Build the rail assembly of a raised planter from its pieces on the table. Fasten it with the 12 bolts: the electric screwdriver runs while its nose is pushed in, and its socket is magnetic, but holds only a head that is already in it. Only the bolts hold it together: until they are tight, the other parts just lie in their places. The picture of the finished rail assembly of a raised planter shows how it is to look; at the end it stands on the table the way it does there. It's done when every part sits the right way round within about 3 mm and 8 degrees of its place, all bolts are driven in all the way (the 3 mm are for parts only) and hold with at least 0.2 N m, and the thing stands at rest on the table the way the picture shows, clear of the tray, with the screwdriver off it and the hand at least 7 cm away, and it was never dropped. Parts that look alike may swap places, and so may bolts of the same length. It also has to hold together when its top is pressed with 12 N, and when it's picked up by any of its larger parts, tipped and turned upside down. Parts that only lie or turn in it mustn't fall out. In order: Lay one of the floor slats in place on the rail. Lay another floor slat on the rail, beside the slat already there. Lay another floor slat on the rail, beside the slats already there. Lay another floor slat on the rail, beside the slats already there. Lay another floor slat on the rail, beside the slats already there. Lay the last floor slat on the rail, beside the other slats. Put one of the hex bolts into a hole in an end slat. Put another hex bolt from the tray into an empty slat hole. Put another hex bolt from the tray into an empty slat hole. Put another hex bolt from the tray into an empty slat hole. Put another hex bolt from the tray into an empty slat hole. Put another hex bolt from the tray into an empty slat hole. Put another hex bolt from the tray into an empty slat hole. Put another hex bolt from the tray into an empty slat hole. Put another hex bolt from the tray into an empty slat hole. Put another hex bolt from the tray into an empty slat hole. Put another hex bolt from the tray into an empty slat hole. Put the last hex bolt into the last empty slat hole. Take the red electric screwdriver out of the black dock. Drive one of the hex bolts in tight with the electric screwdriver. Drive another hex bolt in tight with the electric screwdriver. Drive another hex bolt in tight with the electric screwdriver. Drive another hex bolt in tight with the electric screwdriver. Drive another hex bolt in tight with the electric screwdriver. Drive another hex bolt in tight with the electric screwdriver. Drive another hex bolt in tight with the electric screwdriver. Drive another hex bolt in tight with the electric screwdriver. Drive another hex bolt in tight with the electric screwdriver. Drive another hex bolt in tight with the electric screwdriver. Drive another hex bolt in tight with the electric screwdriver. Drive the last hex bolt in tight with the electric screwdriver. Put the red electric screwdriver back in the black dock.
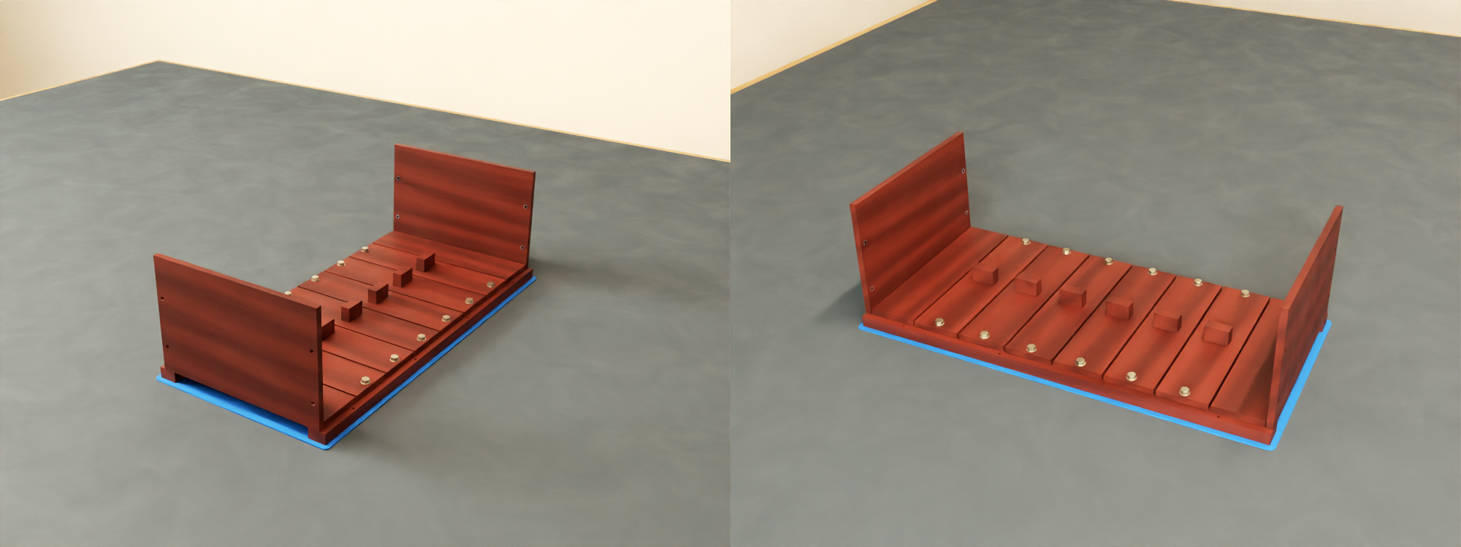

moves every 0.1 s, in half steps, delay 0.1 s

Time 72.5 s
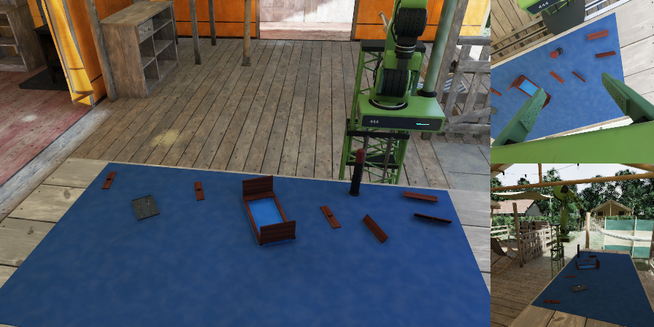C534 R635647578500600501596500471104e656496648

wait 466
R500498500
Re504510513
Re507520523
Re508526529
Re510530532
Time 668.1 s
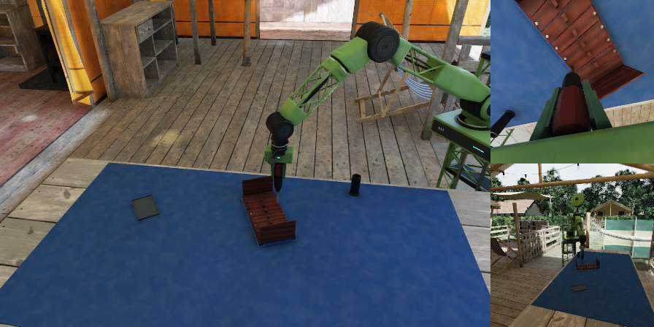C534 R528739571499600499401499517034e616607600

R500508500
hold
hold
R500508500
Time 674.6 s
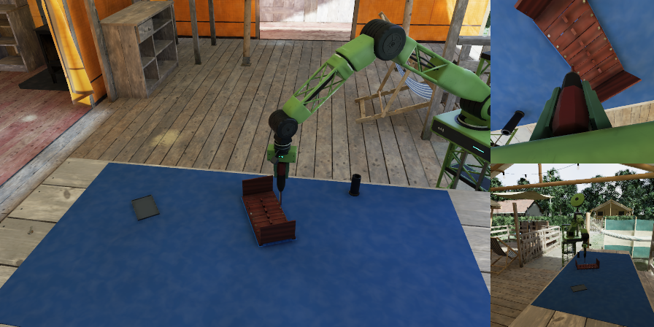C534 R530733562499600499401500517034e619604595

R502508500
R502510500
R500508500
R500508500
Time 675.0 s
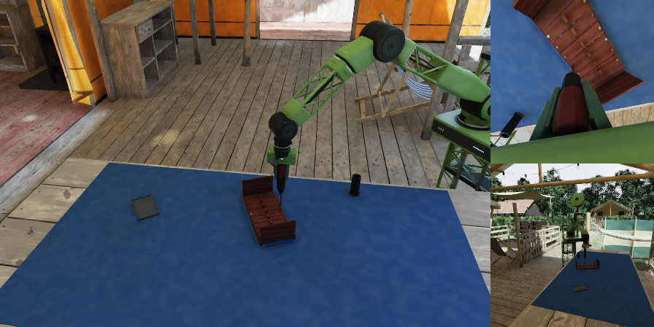C534 R530736562499600499401499517034e618606595

R500508500
R500508500
R500510500
hold
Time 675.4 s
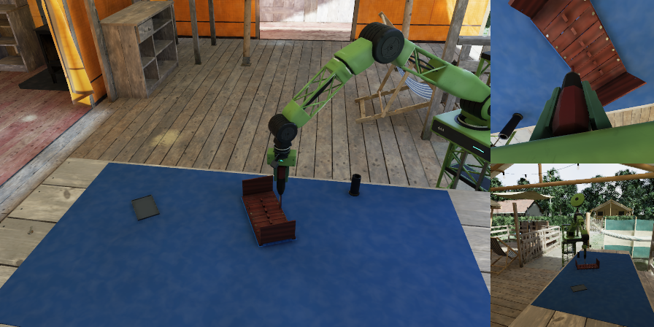C534 R530737562500600500401500517034e618607595

hold
hold
R500506500
hold
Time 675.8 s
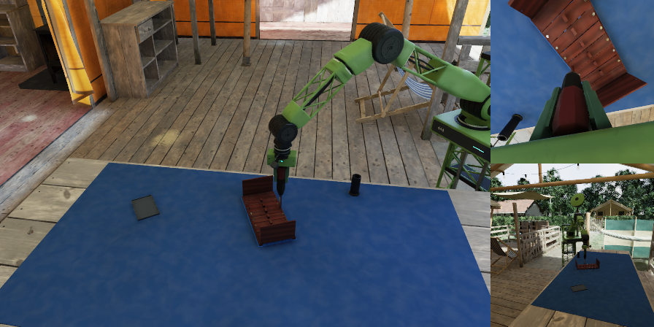C534 R530737562499600499401500517034e618607595

hold
R500506500
hold
hold
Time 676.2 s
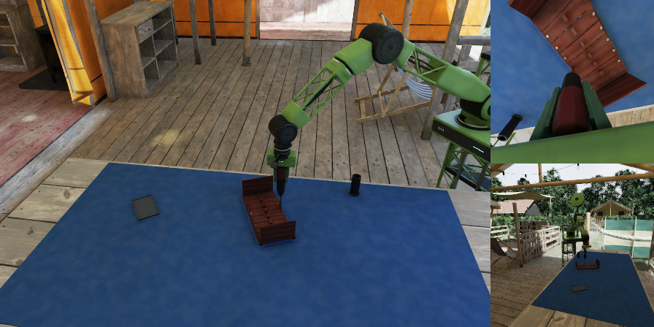C534 R530738562499600499401500517034e618607595

R500506498
hold
hold
R500506500
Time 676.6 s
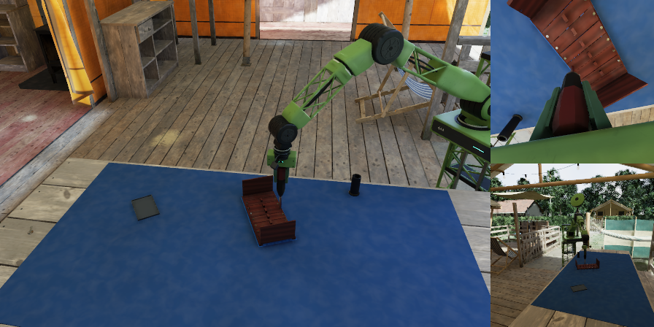C534 R530738562499600500401500517034e618607595

hold
R500506500
R500506500
hold
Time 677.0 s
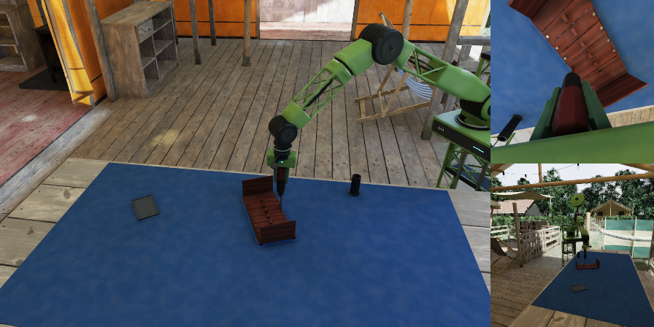C534 R530738562499600499401499517034e618607595

R500508500
hold
hold
hold
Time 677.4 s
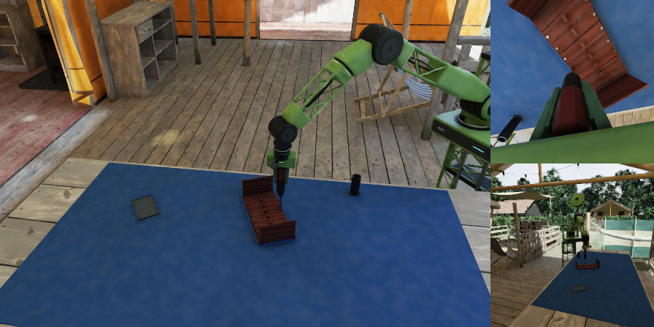C534 R530738562499600499401500517034e618607595

hold
R500508502
hold
hold
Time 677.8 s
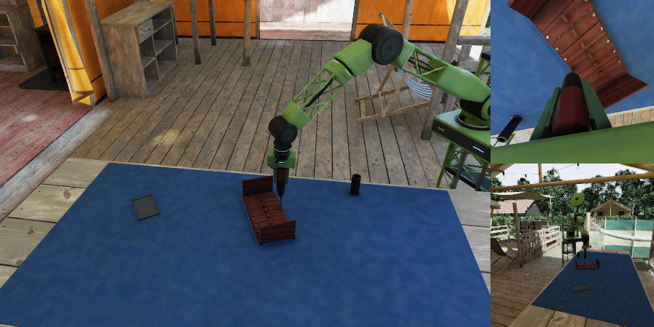C534 R530738562499600498401500517034e618607595

hold
hold
R500508502
hold
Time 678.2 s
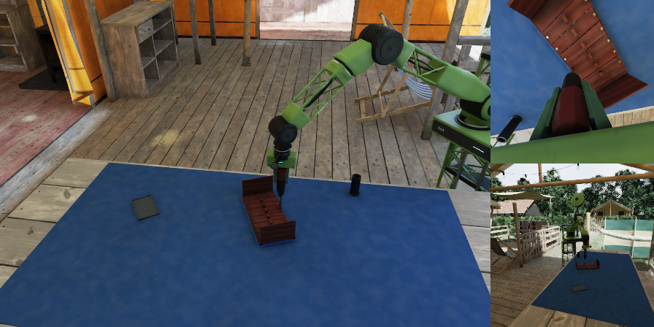C534 R530738562499600499401500517034e617608595

hold
R500508502
hold
hold
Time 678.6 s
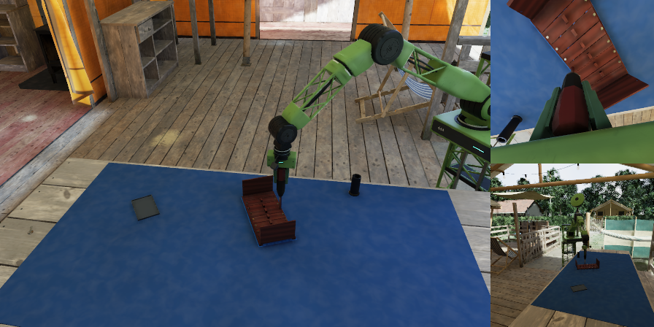C534 R530739562499600499401500517034e617608595

hold
R500508502
hold
hold
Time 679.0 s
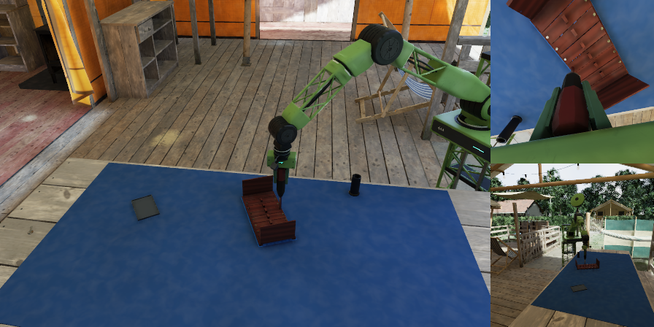C534 R530739562499600498401500517034e617608595

R500508502
hold
hold
hold
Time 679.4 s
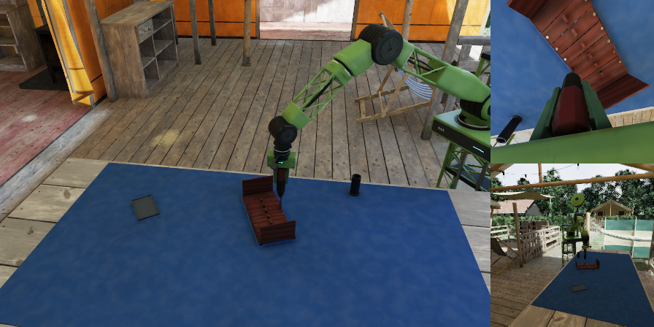C534 R530739562499600499401500517034e617608595

hold
R500508502
hold
hold
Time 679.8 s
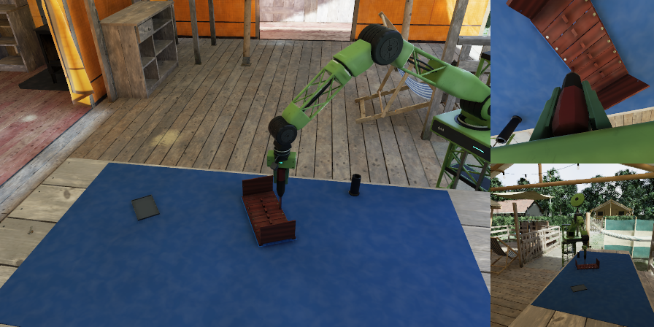C534 R530739562499600498401500516034e617608595

hold
hold
hold
hold
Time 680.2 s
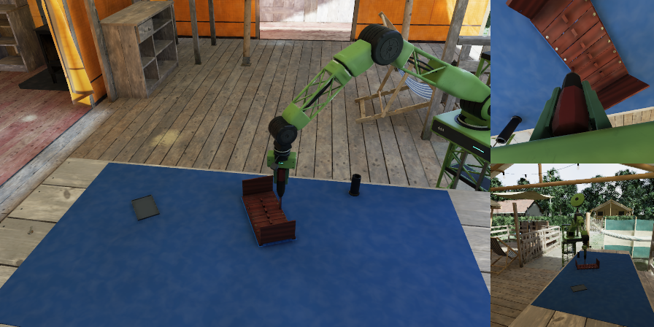C534 R530739562499600498401500517034e617608595

hold
hold
hold
hold
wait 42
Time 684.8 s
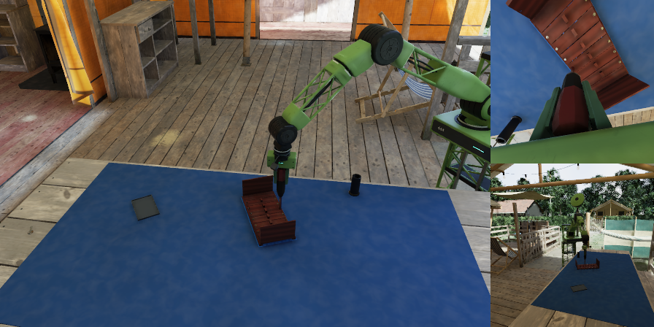C534 R530739562499600498401500517034e617608595

hold
hold
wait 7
R500498502
R500482502
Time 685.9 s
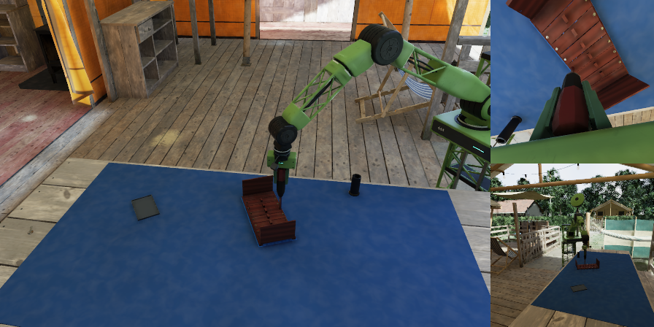C534 R530739562499600498401500517034e618608595

R502472498
R503464490
R507468479
R510482469
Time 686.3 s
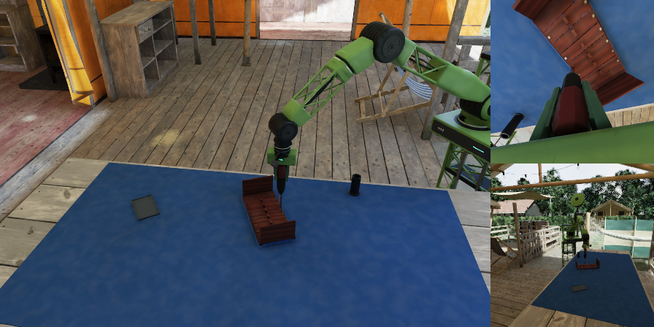C534 R530733560499600499401499517034e620604594

R511492467
R507494475
R504496486
hold
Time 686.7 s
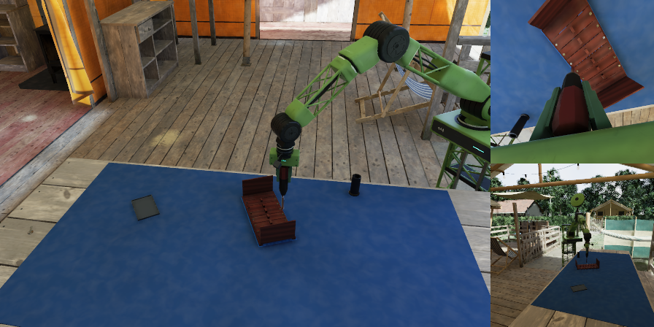C534 R532732554499600499401499517034e621604591

hold
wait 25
R500498498
R503502496496500499500
R503506496494500501500
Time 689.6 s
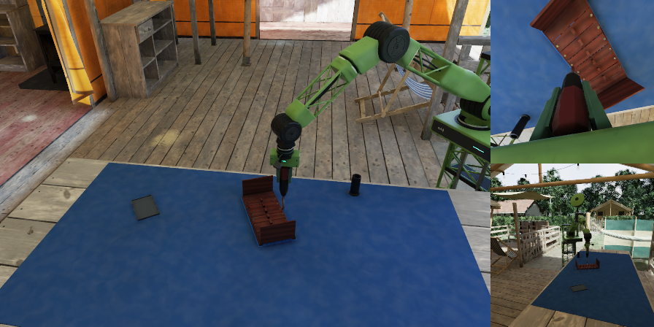C534 R533732554500600498401500517034e621604591

R500508500
R500508500
R500508500
R500508500
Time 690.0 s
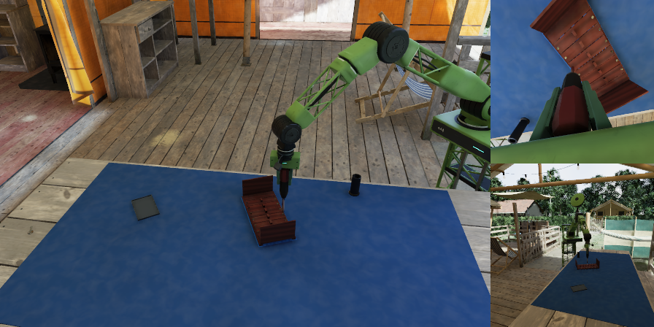C534 R533735554499600497401500517034e620605591

R500508500
R500508500
R500508500
R500508500
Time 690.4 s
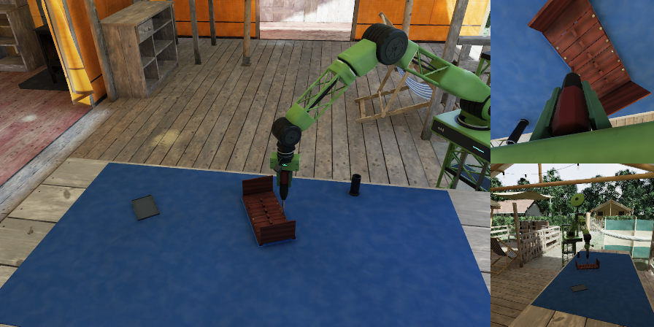C534 R532737554499600497401499517034e620606591

hold
R500504500
R500504500
R500506500
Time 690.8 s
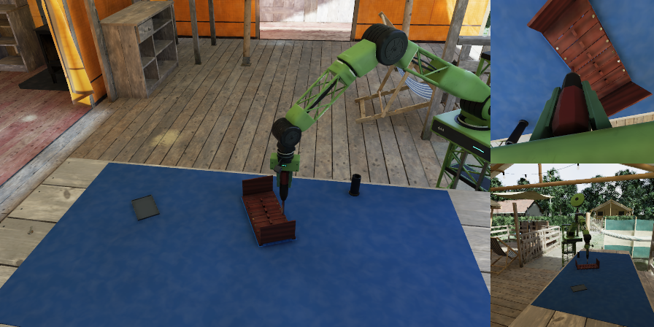C534 R532737553499600496401499517034e620607591

R502506502
R500506500
R500506500
R500508500
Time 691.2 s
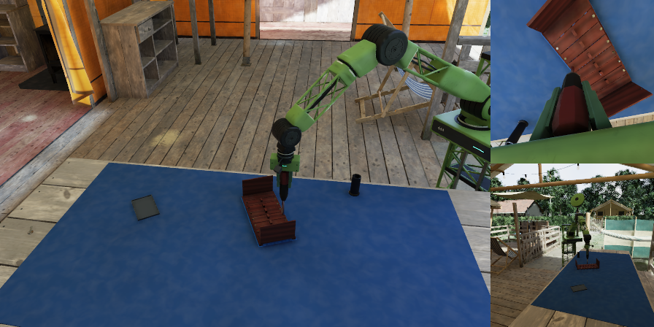C534 R532738553499600496401499517034e620607591

hold
R500506500
R500508500
hold
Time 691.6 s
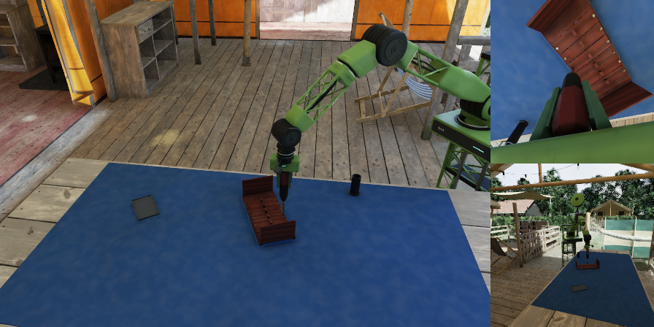C534 R532738553499600497401499517034e619607590

hold
hold
R500508500
hold
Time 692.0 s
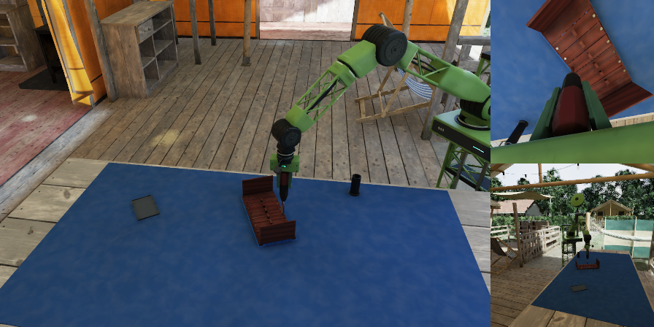C534 R532738553499600497401499517034e619607590

hold
hold
R500508500
hold
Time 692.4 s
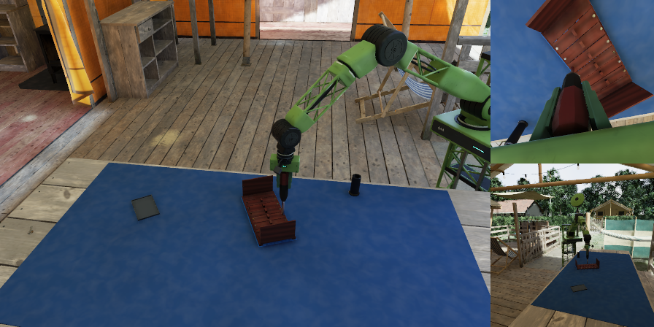C534 R532738553499600497401499517034e619607590

hold
hold
hold
hold
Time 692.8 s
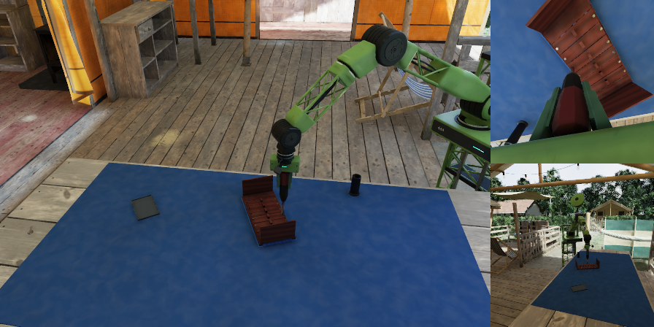C534 R532738553499600496401499517034e619607590

R500508502
hold
R500508500
hold
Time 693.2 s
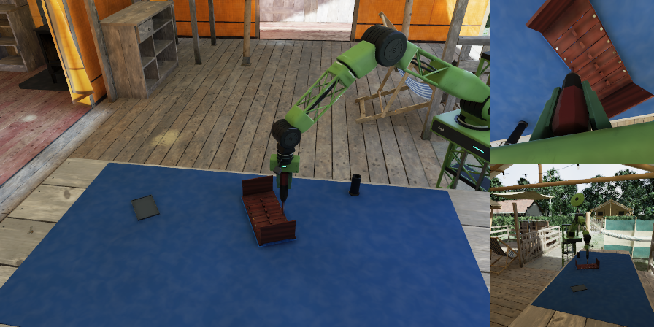C534 R532738553499600496401500517034e619608590

hold
R500508500
hold
R500510500
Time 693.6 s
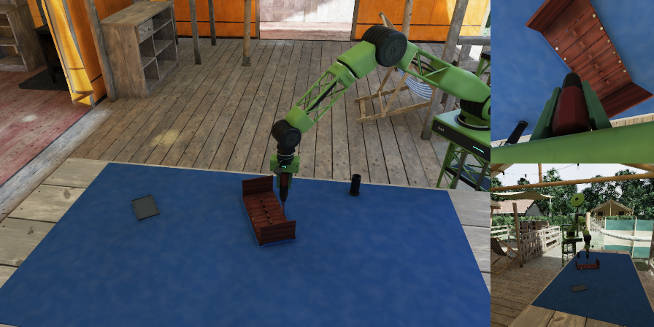C534 R532739553499600497401499517034e619608590

R500508502
hold
hold
hold
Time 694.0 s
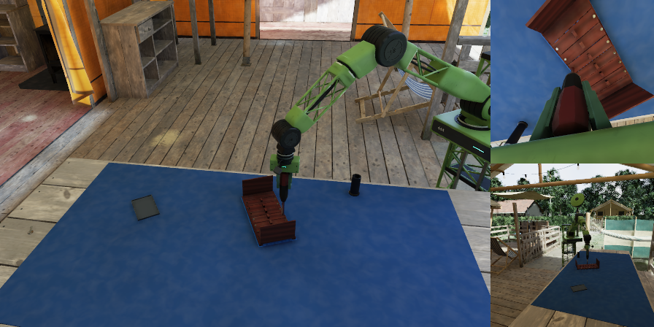C534 R532739553499600496401500517034e619608591

hold
R502508500
hold
R500510502
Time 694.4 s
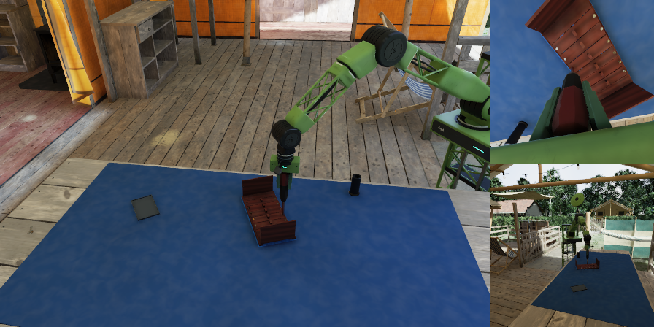C534 R532739553498600496401499517034e619608590

R500508502
hold
hold
R500508500
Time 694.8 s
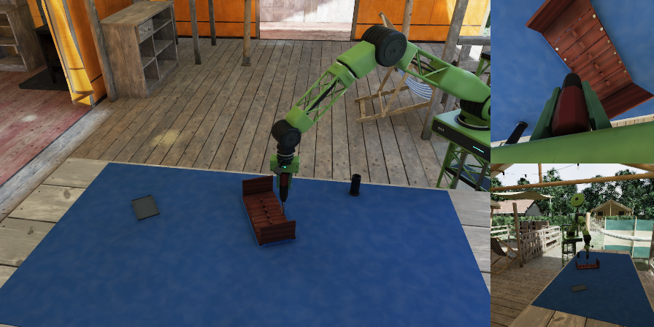C534 R532739553499600496401499517034e619608590

hold
R500508502
R502510502
hold
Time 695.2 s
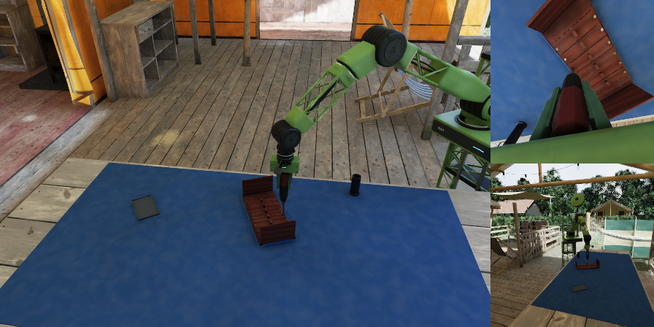C534 R532739553499600496401499517034e619608590

hold
R500508502
hold
hold
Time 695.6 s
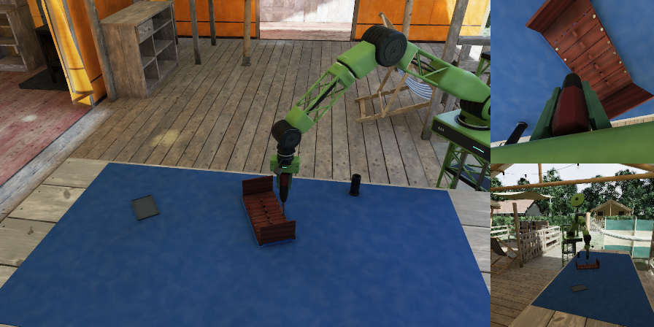C534 R532739553499600496401499517034e619608590

hold
hold
hold
hold
